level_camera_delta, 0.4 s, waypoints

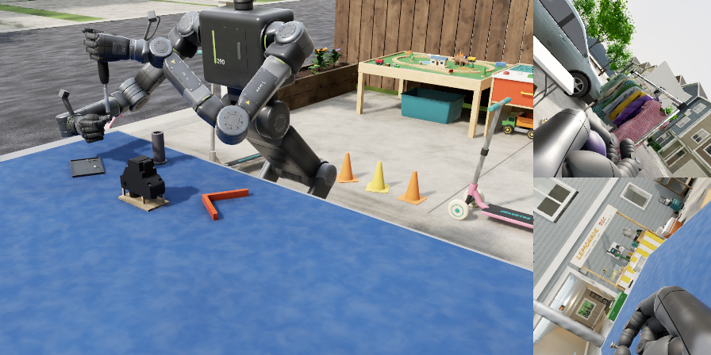R -464 483 1649, 97 -20 -12, -12 0 -99, 0, tips 18 41 106, 19 54 107, 7 43 69, -10 41 62, -21 40 56. L -527 246 1686, -89 -10 45, 44 13 89, 0, tips 36 -63 103, 20 -36 69, 5 -35 69, -9 -31 65, -22 -31 60. Base. Camera 1423, 0 38 93, 100 0 0

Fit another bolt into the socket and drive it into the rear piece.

R500500500500500500501t500501500i500499499m500500500r500500500l500500500 L502500502500506499500t499498499i502490485m500490492r499489490l500491489 B500500500
